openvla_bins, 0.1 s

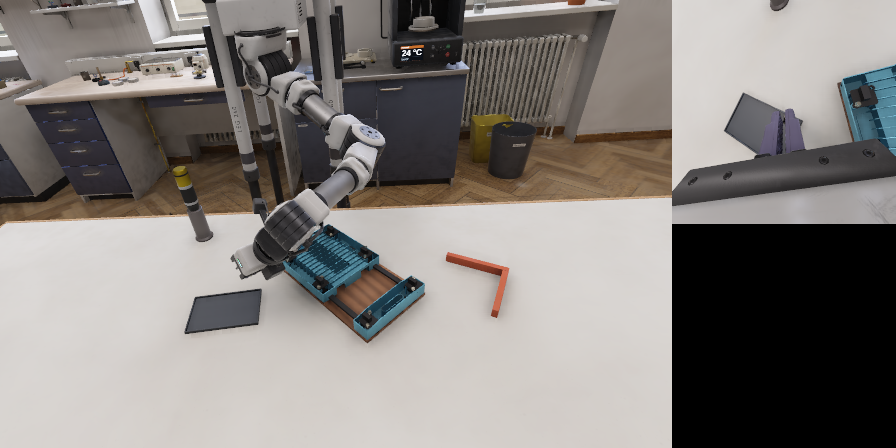R -178 97 747, -47 42 77, 73 -31 61, 6. Base. Camera 573, -8 -81 -58

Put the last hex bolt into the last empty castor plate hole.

133 122 131 108 142 135 0 128 128 128
